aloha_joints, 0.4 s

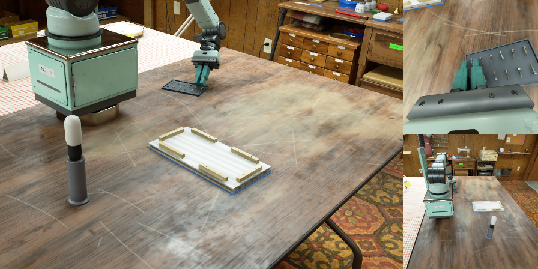R joints -90 79 -7 65 -16 83 -10, 115 403 34, 33 -70 -64, -94 -31 -14, 11. Camera 1155 -823 655, -57 68 -46, 75 66 5
[-1.563, 1.381, -0.117, 1.126, -0.287, 1.442, -0.178, 0.11]

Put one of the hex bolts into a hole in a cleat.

[-1.559, 1.368, -0.120, 1.207, -0.298, 1.373, -0.169, 0.11]
